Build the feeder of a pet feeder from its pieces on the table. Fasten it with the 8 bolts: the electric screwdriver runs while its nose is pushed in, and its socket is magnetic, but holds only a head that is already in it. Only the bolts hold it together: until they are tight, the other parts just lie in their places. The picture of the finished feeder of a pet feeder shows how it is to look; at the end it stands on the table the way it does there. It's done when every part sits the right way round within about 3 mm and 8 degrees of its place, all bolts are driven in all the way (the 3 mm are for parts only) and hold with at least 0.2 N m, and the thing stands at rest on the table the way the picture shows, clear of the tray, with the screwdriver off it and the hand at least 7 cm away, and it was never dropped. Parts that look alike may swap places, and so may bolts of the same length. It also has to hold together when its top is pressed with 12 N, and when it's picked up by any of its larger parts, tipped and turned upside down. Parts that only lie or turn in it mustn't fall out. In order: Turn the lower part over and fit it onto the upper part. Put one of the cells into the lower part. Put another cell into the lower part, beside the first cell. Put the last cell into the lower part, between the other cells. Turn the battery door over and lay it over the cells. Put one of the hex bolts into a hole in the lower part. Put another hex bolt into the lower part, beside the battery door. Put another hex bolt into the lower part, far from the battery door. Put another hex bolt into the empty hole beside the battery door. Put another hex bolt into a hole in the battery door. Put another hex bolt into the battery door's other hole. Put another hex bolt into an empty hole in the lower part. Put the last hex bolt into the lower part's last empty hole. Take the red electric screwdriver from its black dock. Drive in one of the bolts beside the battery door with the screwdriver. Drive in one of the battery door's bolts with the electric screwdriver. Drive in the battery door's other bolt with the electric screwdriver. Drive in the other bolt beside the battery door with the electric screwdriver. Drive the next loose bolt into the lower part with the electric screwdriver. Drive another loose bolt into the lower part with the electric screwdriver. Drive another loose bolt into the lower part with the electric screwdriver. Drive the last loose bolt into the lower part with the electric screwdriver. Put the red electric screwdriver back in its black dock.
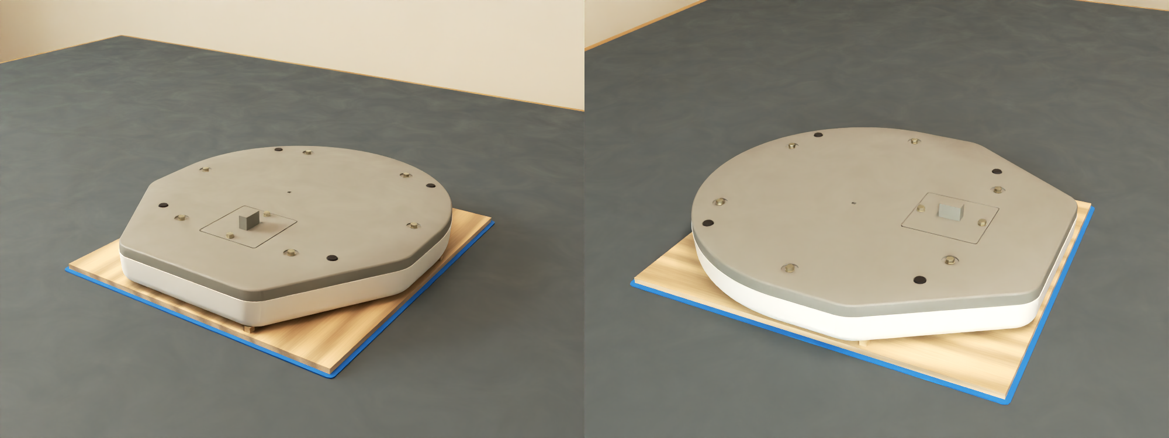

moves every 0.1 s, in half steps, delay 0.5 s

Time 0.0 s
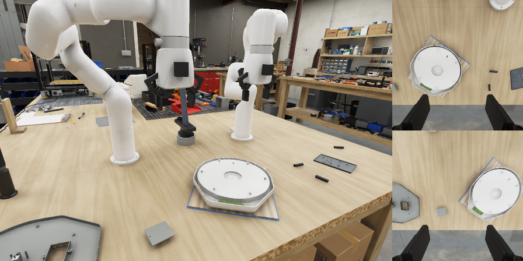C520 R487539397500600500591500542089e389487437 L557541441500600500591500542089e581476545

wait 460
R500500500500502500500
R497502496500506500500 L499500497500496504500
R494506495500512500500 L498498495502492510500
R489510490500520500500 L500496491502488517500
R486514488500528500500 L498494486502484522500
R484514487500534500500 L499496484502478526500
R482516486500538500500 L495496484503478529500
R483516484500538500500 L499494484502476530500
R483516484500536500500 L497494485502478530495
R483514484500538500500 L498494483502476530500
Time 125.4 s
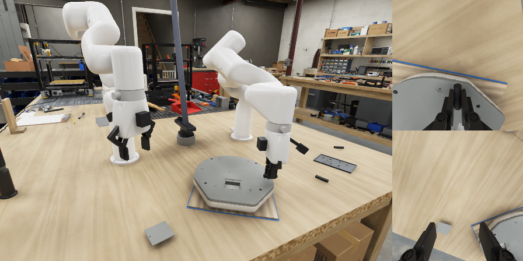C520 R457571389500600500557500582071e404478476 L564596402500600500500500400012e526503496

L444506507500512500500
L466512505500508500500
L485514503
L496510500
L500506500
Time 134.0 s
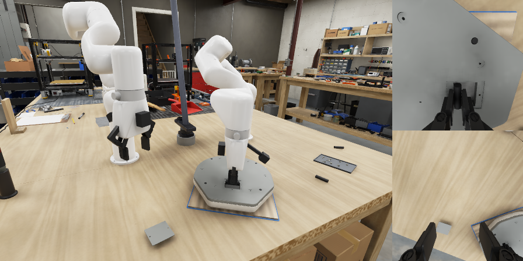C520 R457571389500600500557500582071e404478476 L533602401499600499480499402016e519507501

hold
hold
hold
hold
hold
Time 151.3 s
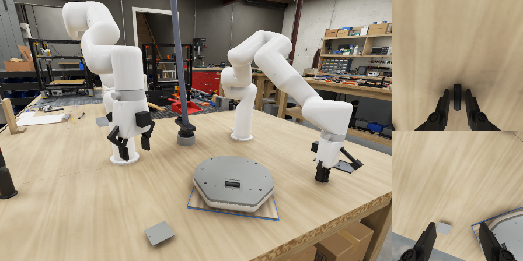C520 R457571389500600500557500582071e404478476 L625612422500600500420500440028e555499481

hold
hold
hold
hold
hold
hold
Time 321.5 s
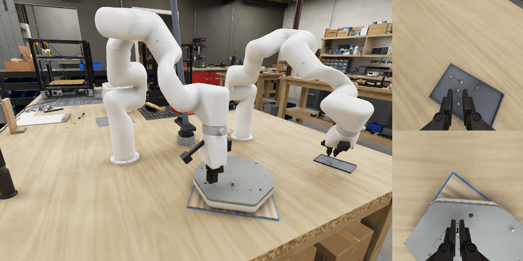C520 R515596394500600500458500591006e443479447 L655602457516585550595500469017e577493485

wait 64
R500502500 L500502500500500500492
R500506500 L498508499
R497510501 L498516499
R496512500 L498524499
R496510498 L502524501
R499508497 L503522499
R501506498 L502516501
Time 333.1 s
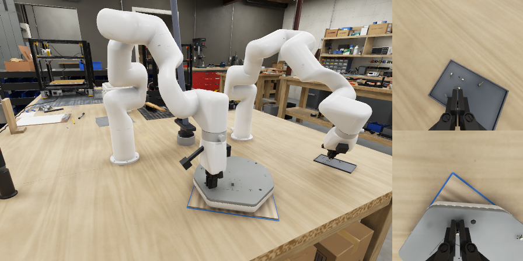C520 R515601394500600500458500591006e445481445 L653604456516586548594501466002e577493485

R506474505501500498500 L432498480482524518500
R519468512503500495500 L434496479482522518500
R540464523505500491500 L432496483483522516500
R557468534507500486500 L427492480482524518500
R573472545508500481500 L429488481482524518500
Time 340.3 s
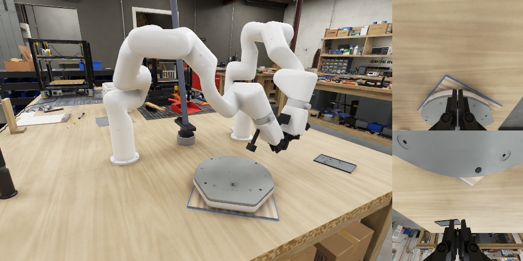C520 R582588435550583524457500590011e463491443 L590587439480598491542500409002e578475532

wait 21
R500500500500500500495
hold
hold
hold
hold
hold
R500500500500500500497
hold
hold
hold
hold
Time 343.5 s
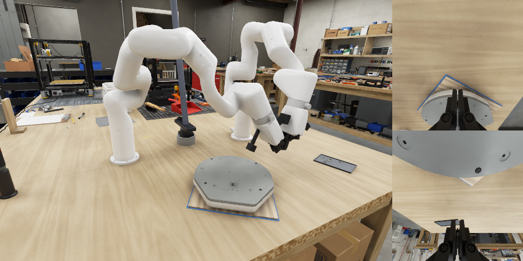C520 R582588435550583524457500590006e463491443 L590587439480598491542500409002e578475532

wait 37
L500500500500500500503
hold
hold
L502500501
R496496500 L508500502500498500500
R488492501 L519500508503494499500
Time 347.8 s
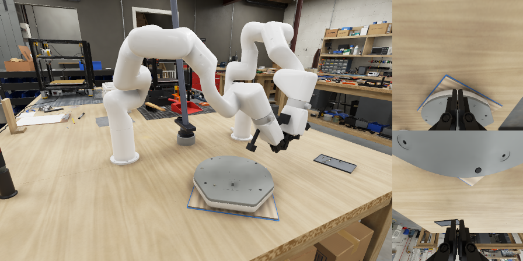C520 R582588435550583524457500590006e463491443 L590587439480598491542500409002e578475532

R478490500498500504500 L529502513507488499500
R460496504494500511500 L539504516511480497500
R442502508493500517500 L544508519514474496500
R424510512492500520500 L547510518516470495500
R413516511490500524500 L545510517519466494500
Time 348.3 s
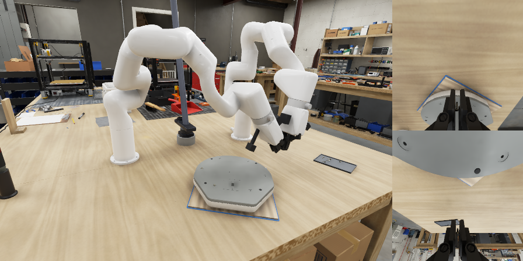C520 R581587435550583524457500590006e463490443 L591587439480598491543500410008e578475532

R408520515489500526500 L544510519519466494500
R410520516488500527500 L544512519516468495500
R408522515488500527500 L547512518516468495500
R408518515488500527500 L547512518519466494509
R408518517488500527500 L549510519519466494500
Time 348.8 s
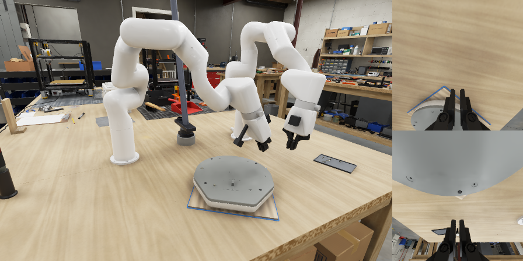C520 R566588436540590519458500591006e456485448 L602589444484599498561508422008e578475530

R411516514489500526500 L549510519518468496500
R420516515490500524500 L549510519516468495500
R434514510490500519500 L544510519516468495500
R456512511493498514500 L547510518519466494500
R475506505497500510500 L547506518519466494500
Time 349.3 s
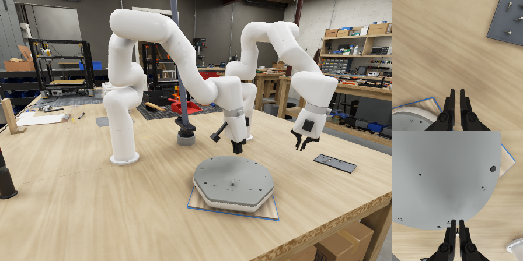C520 R542593440517598508458500591006e446479456 L613592449488599510583516446011e577476522

R491502504500500504500 L546506520518468496500
R499500502 L548504521516468495500
L546504520516468495500
L545502517519468494500
L547502518519466494500
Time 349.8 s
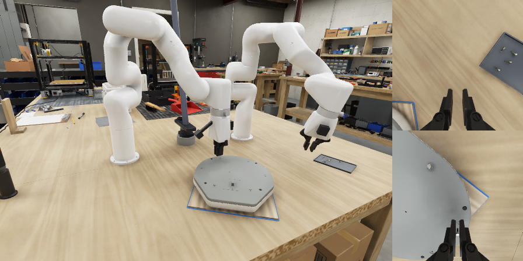C520 R525596443501600500458500591006e439477460 L626595453487597522596518476017e578478512

R500500500 L545502517518466496500e510530451
L548504521516468495500
L546510520518468496500
L546518520518468496500
L546524520518466496500
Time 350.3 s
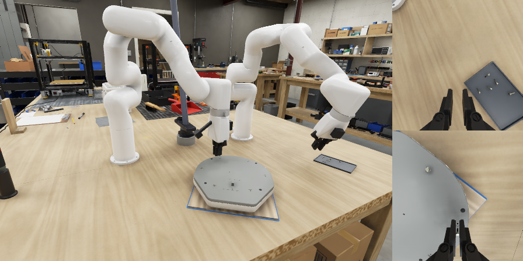C520 R525597443500600500458500591006e439477460 L638595459484593533599514508017e580483501

L544524516516470495500
L536522512514476496500
L525516509508482497500
L512510507505488498500
L506502501
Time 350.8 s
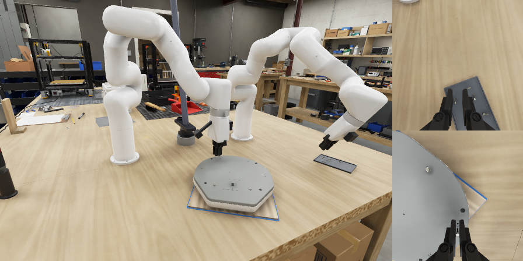C520 R525597443500600500458500591006e439477460 L650598464476588541592507539017e585491489

hold
hold
hold
hold
hold
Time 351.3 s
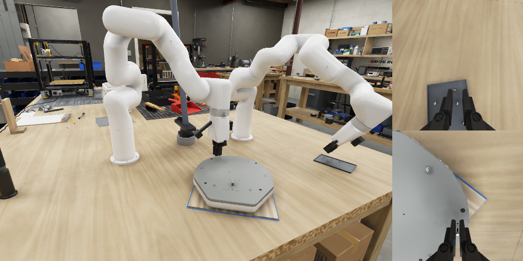C520 R525597443500600500458500591006e439477460 L657602466471585544584500555017e591500481

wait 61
L500502500500500500492
R500504500 L499504502
R499508502 L497510501
R497512501 L498518499
R497512501 L498524499
R498512499 L499526502
R498508499 L500524500
R501504498 L500518500
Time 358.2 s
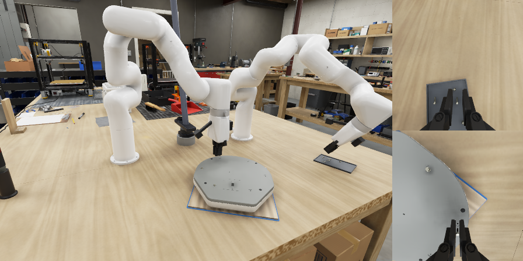C520 R525597443500600500458500591006e439477460 L657603466471585545584500555014e591500481

L503508499
R502502501 L502504501
L500506500
L498506499
R498500499
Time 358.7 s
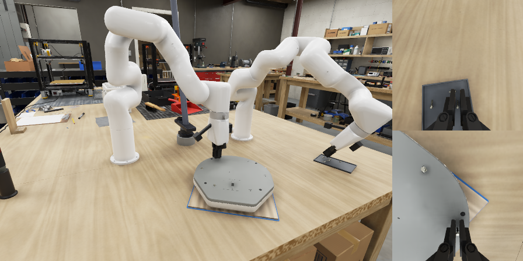C520 R524599443500600500458500591006e441477459 L657608466471585545584500555008e592503479

R498502499 L498502499
R501502498 L498504499
R502502501
L499504497
L499504497500500500495
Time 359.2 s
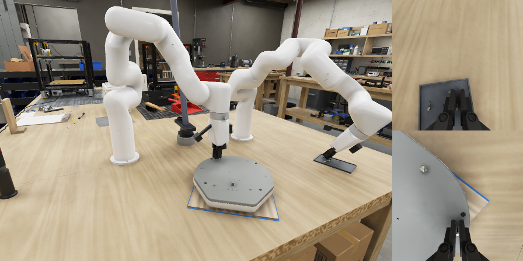C520 R525600444500600500458500591006e441477459 L657610466471585545584500555008e593503479

hold
R499502502
hold
L501500498
hold
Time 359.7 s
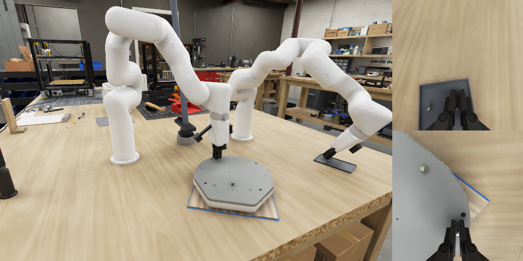C520 R525600443500600500458500591006e441477459 L657610466471585545584500555008e593503479

L500500500
L499504502
hold
hold
hold
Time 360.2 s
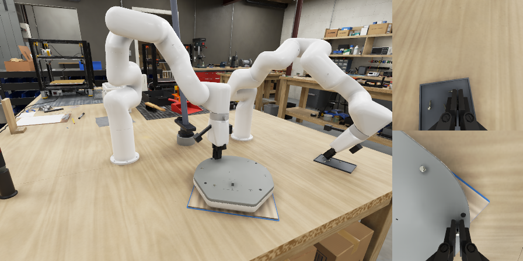C520 R525600443500600500458500591006e441477459 L657610466471585545584500555003e593504479

R500500500
hold
R502502501
hold
R500502500
hold
R500502500
